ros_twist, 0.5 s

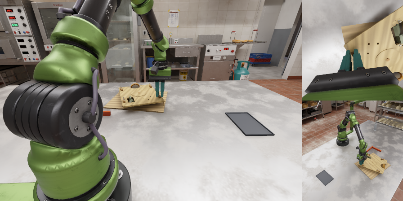R 440 -181 59, 0 0 -100, 16 99 0, 11. Camera -174 -122 314, 90 -2 -43, -3 -100 -1

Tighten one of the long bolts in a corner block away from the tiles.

twist: {linear: {x: 0.003, y: -0.008, z: 0.000}, angular: {x: 0.00, y: 0.00, z: 1.55}}
gripper: {position: 0.011}
